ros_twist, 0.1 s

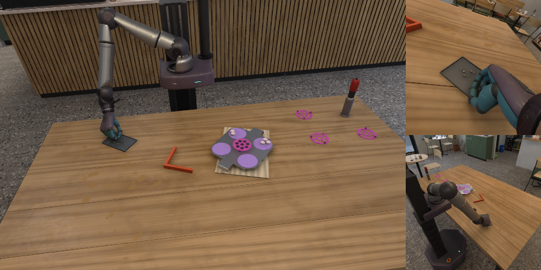R 316 -334 -1, 10 33 -94, 95 -30 0, 0, tips 18 38 106, 19 52 108, 6 44 69, -10 40 62, -22 39 56. Base. Camera 1452 13 877, -78 5 -62, 10 99 -4

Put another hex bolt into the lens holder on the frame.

twist: {linear: {x: 0.000, y: 0.000, z: 0.020}, angular: {x: 0.00, y: 0.00, z: 0.00}}
gripper: {position: 0.000}
thumb: {thumb_x: 0.000, thumb_y: 0.000, thumb_z: 0.000}
index: {index_x: 0.000, index_y: 0.000, index_z: 0.000}
middle: {middle_x: 0.000, middle_y: 0.000, middle_z: 0.000}
ring: {ring_x: 0.000, ring_y: 0.000, ring_z: 0.000}
little: {little_x: 0.000, little_y: 0.000, little_z: 0.000}
cmd_vel: {linear: {x: 0.000, y: 0.000}, angular: {z: 0.00}}
